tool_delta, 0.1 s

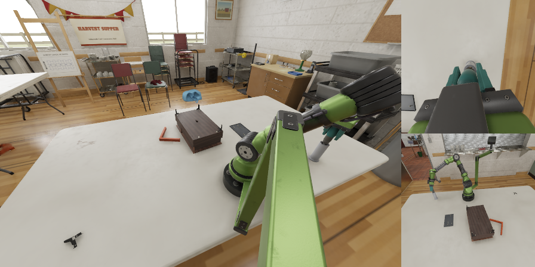R 624 395 517, 31 93 20, 54 0 -84, 38. Camera 561, 0 60 80, 100 0 0

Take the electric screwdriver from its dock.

R511500472500500500490
